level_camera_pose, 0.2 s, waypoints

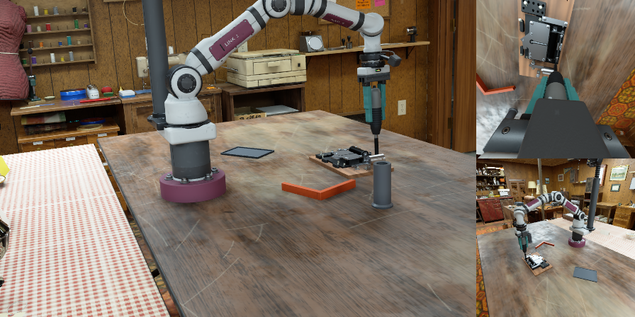R 358 307 1561, 2 100 -5, 91 0 42, 32. Camera 450, -2 25 97, 100 7 0
R590577640502600495591500542032

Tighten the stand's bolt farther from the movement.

R590576640502600495589500545000
